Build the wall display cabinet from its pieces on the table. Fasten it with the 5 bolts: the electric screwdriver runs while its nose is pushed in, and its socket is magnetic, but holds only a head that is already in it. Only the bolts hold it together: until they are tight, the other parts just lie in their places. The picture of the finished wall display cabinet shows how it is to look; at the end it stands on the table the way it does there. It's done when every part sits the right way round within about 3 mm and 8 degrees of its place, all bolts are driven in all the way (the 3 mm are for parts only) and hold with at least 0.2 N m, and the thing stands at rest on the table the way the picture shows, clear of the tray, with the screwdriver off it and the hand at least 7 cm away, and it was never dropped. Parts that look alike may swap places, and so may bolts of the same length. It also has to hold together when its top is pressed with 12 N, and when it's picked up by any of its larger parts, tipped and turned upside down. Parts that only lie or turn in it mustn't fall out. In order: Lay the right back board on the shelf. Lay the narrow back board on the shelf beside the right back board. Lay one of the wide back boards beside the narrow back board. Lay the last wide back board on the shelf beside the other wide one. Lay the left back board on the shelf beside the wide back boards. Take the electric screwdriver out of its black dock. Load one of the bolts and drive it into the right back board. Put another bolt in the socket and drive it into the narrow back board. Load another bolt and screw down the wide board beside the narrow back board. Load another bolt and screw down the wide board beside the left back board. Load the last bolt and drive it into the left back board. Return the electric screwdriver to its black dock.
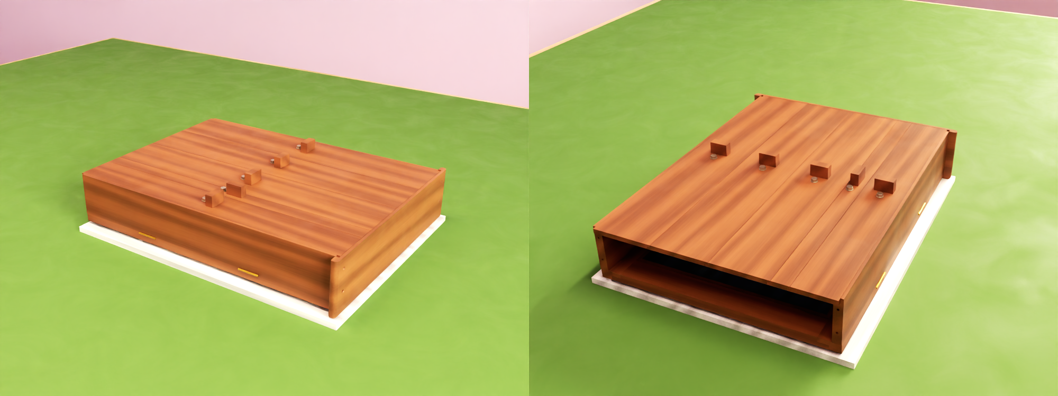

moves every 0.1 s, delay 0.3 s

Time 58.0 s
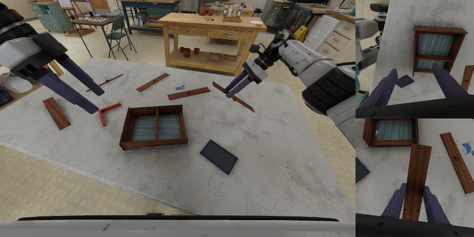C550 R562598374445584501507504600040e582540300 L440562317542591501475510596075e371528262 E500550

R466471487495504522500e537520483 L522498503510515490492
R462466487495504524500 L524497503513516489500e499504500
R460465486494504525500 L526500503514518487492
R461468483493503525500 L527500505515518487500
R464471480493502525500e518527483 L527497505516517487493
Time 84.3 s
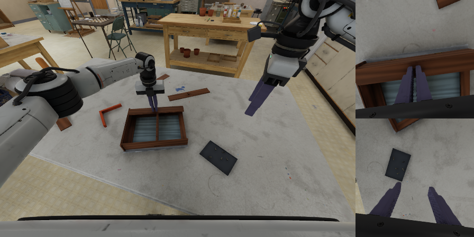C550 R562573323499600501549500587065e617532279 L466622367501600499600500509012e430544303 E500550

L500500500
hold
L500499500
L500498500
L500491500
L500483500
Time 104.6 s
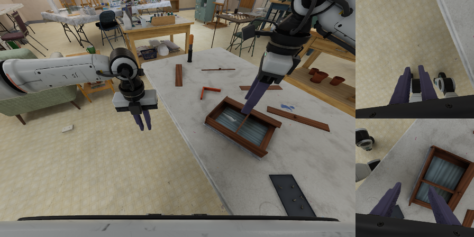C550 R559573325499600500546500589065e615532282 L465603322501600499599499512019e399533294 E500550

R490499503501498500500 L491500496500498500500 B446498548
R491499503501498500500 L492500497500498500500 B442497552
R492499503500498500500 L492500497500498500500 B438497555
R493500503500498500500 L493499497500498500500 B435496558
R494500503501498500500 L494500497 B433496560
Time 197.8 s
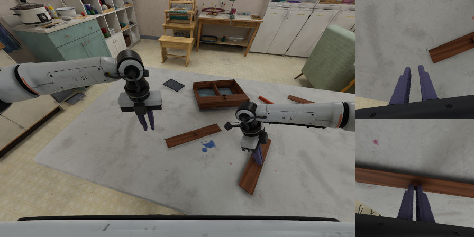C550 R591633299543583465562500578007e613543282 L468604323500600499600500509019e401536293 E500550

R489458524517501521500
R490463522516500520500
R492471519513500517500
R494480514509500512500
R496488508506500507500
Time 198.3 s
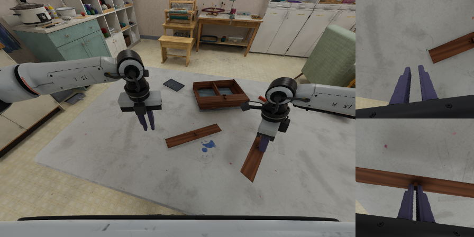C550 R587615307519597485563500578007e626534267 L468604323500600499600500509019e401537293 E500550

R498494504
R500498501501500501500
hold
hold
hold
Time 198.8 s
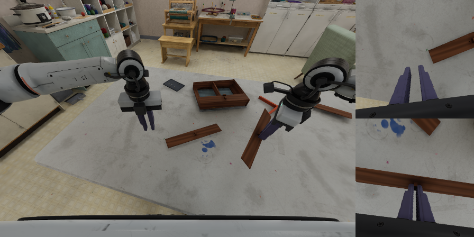C550 R584605313499600500562500578007e631533256 L468604323500600499600500509019e401537294 E500550

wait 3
R499500501 L499500500 B497500504
R495500504500499500500 L494500498500499500500 B487500517
R486499510500496500500 L485500495500496500500 B474499535
R477498515501494499500e487494526 L476499492500494500500 B463498550
R476498516501494499500 L475499491500494500500 B459498556
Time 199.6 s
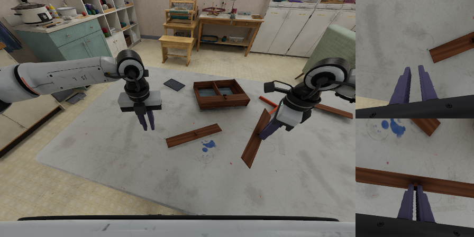C550 R584605313499600500562500578007e632533255 L468604323500600499600500509019e401536294 E500550

R483499511500496500500 L483499494500496500500 B462499551
R497501502 L497500499500499500500 B472499538
R512501493501502501500 L513501504500503500500e510496507 B486499520
R522502488501505501500 L523501508500505501500 B499499512
R518502490500505501500 L518500507500504501500 B507500519
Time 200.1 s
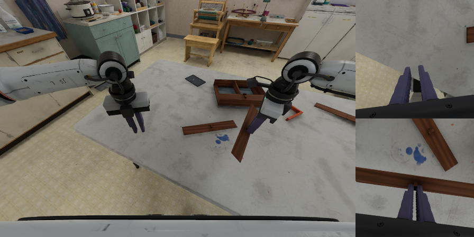C550 R575604320500600500555500583007e627531267 L459604320501600499598499517019e394537291 E500550

R502501499499501500500 L501501502499500500500 B510501536
R485498510499496499500 L485501496500496499500 B512501552
R478499515499494499500 L478501493500495499500 B514501562
R481500514500495499500 L481500493500495500500 B515501565
R489500508501497500500 L490500496 B514501561
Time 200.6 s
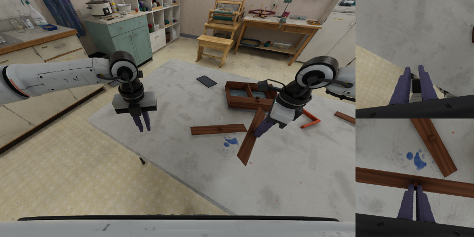C550 R580605317499600501559500581007e630532256 L463605322500600499599500514019e399536293 E500550

R499499501501500500500 L499500499 B511500552
R508500494501502501500 L508499502500502500500 B508500539
R517500488500504501500 L516499505500505500500 B505500522
R522500483500506500500 L523500507500506500500
R522500482500507500500 L524500507500506501500
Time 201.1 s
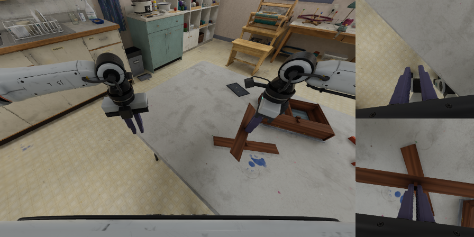C550 R574605321500600500554500584007e626532266 L458605320501600499598500519019e392536288 E500550

R517500486500505500500 L518499505500505501500
R509499493 L509500503500503500500
R503499497 L504501502
L501500501
R501500500
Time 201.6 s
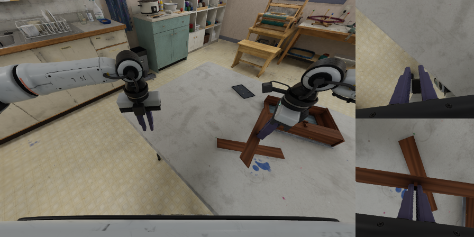C550 R584605314499600501562500579007e631533257 L468605323500600499600500509019e400536293 E500550

hold
hold
hold
hold
hold
hold
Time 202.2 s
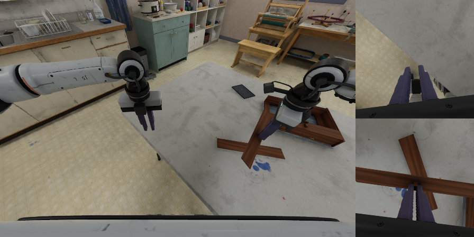C550 R585605313500600501562500579007e631533256 L468605323500600499600500509019e401536294 E500550

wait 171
R503500501501498500500
R508500503501496499500
R515499508502491498500
R524499513504485498500
R534498516506479497500
R543498519508475494500
R546498523508472493500
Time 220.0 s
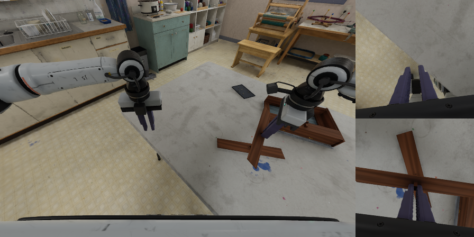C550 R589605316501600503553497585007e632533255 L468605323500600499600500509019e401536293 E500550

R548500524507471491500
R548501525507470490500
R546501525507470489500
R546500525506471488500
R547499525506471487500
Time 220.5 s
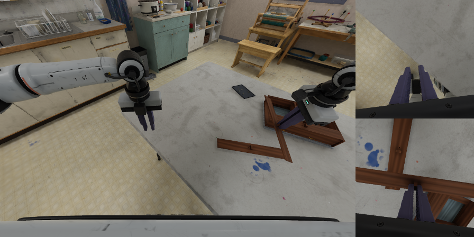C550 R613605328507598518505481598007e635535246 L468605323500600499600500509019e401536293 E500550

R549499526506471486500
R551499527505470484500
R551499527505471483500
R549499526504472483500e499498506
R544501522504475483500
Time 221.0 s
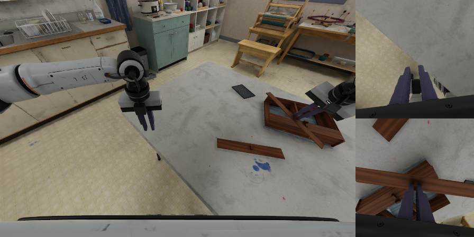C550 R640604342514593535448477582007e635536243 L468605323500600499600500509019e401536294 E500550

R539506520503478484500
R530512517502483487500
R521516513502488491500
R512518508501493494500
R505519504
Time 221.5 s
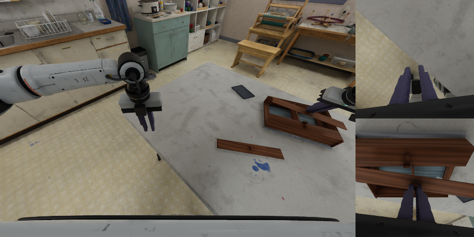C550 R664607354521585549412495548007e634538247 L468606323500600499600500509019e401537294 E500550

R500516502
R500510500
R500505499
hold
hold
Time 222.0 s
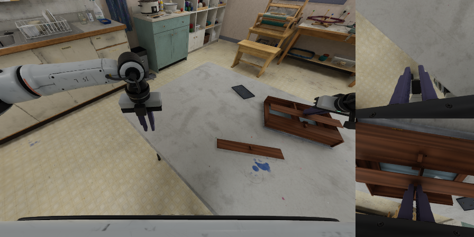C550 R669616357523583551408501540007e633541252 L468606323500600499600500509019e401537293 E500550

hold
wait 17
R500502501501499500500
R500505501
R500507501
R499508501
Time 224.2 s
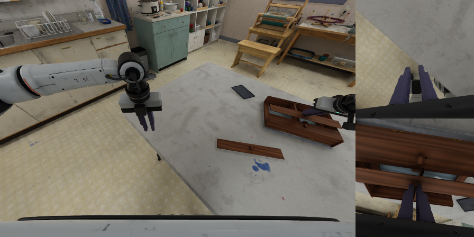C550 R669617357523583552408500540007e633541252 L468606323500600499600500509019e401537294 E500550

R499507500
R500505500
R501503499
R501502499
R501502498
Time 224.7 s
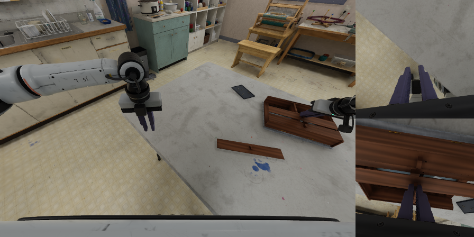C550 R669620358522582552408500539007e632542253 L468606323500600499600500509019e401537294 E500550

hold
R500501498
R500501498
R500501499
R500502500
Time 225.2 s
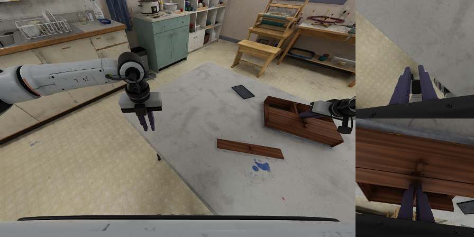C550 R669622357522582552408500539007e632543253 L468606323500600499600500509019e401537294 E500550

hold
hold
R500501500
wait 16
R500501500500500500514
R500501500500500500512
hold
hold
hold
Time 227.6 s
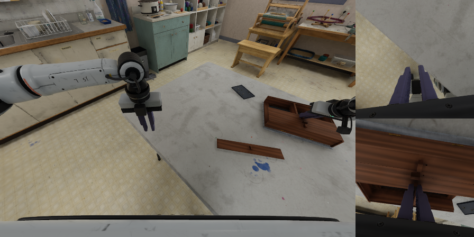C550 R669622357522582552408500539007e632543253 L468606323500600499600500509019e401537294 E500550

hold
hold
R500499501
R500496500
R500489500
R500483500
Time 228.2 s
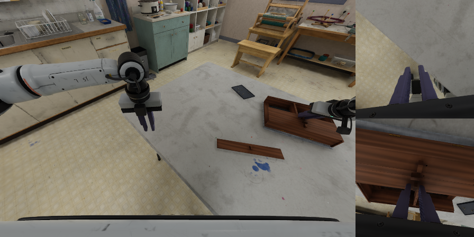C550 R669622357522582552408500539019e632543253 L468606323500600499600500509019e401537294 E500550

R499481501
R500483501
R500491500
R500497500
hold
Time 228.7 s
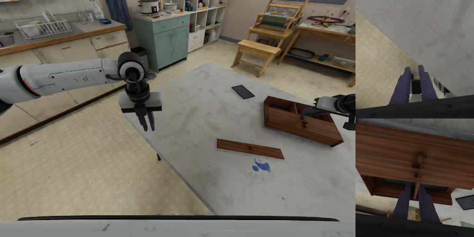C550 R669615357522582552408500539019e633541251 L468606323500600499600500509019e401537294 E500550

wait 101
R500500500500500500504
R497500498
R492500496498499500507
R483500492496498501500
R474501488494498501503
R467502483492498502500
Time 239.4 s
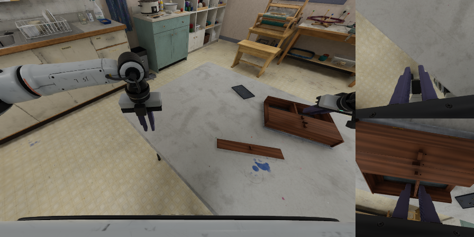C550 R668613357522582552408500539019e633540250 L468606323500600499600500509019e401537293 E500550

R461503480491497502503
R456502478490497503500
R454501477489497503500
R452501477489496503500
R451502477489496504505
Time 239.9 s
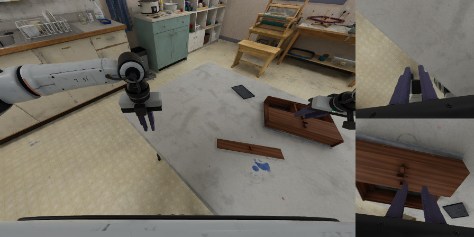C550 R653614349519588543406503535032e635539246 L468606323500600499600500509019e401537294 E500550

R451503477488496504500
R450503478488496504500e497496511
R450503478489496504500
R451504476489496505500
R454506477489496505500
